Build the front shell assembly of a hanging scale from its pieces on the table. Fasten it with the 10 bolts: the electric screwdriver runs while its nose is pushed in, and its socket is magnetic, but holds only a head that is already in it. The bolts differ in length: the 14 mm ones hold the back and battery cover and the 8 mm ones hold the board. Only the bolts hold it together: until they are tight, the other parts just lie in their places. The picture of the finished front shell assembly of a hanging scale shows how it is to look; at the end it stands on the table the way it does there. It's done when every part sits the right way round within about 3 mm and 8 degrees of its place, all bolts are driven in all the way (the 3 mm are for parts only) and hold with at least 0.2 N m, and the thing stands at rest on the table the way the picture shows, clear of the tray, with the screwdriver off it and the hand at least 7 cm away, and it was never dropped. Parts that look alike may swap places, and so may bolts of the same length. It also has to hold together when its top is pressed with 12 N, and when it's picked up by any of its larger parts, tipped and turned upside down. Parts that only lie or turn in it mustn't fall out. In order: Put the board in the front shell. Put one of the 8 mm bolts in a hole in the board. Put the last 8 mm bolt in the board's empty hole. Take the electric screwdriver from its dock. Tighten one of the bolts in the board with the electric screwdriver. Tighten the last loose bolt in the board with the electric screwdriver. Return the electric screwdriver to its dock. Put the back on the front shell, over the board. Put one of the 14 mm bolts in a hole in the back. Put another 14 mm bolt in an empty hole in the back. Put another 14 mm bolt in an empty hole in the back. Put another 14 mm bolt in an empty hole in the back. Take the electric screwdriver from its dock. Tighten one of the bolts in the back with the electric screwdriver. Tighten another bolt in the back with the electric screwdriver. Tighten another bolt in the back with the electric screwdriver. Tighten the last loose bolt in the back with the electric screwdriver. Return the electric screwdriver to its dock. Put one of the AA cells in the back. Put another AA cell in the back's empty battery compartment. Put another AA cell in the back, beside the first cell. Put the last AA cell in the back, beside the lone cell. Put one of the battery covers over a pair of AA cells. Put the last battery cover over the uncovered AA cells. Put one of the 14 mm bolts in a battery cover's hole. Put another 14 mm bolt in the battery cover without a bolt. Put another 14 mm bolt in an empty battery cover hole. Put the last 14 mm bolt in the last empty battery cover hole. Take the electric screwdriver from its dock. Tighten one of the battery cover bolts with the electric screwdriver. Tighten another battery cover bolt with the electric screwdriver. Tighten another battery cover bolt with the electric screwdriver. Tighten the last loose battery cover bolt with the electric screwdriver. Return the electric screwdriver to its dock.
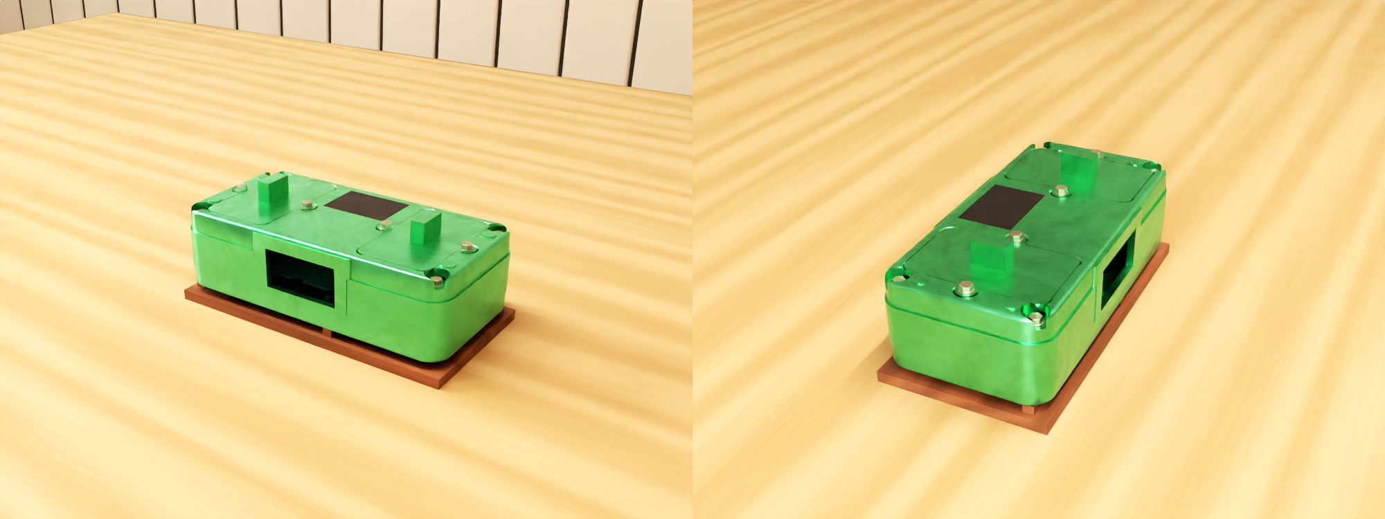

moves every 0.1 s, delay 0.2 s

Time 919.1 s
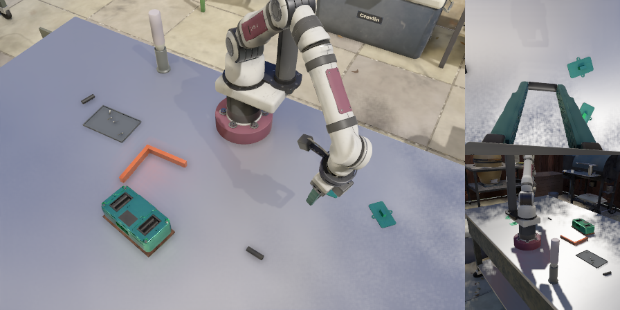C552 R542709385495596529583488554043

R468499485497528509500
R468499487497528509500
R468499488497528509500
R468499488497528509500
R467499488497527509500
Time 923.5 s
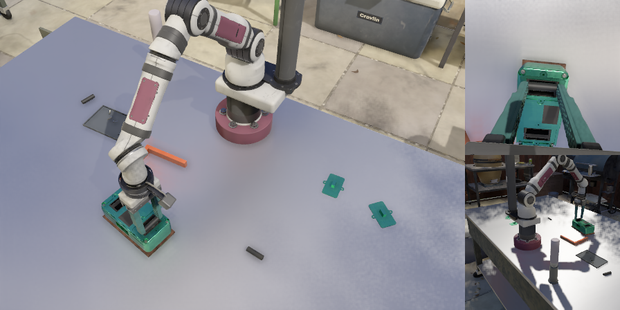C552 R448722375501600500436500423043

hold
hold
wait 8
R500501501
R500503501
R500503501
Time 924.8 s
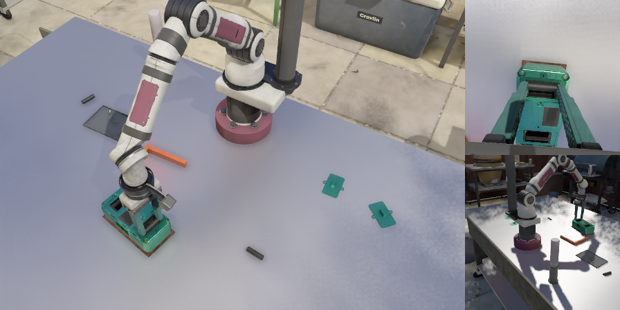C552 R448723375501600500436500423043

R500503501
R500503501
R500503501
hold
hold
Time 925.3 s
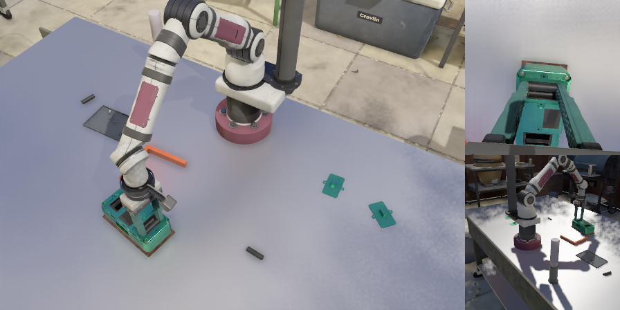C552 R448725375500600500436500423043

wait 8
R500501500501500500514
R500501500501500500505
hold
R499500500
hold
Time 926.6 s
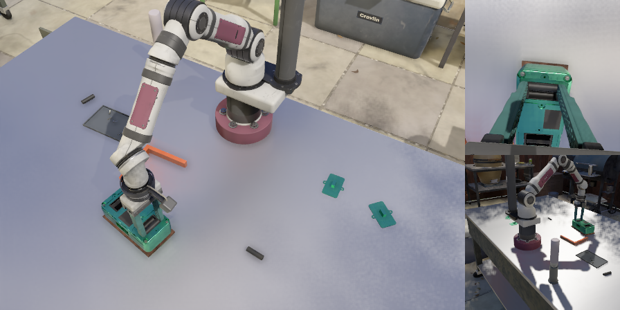C552 R448725375500600500436501423048

hold
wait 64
R500498500
R500495500
R500489501
R499483503
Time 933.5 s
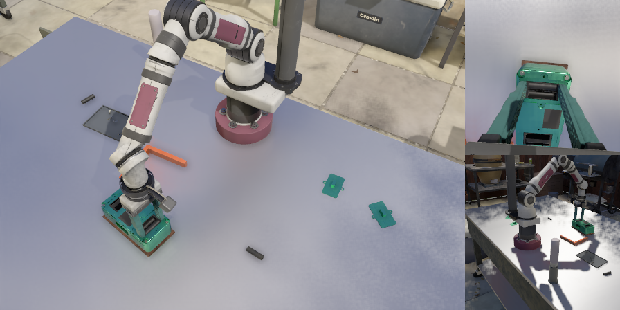C552 R448724376501600501436501423048

R493481512
R486482526500501500500
R480488537
R476494543500500500506
R475498547501500500500
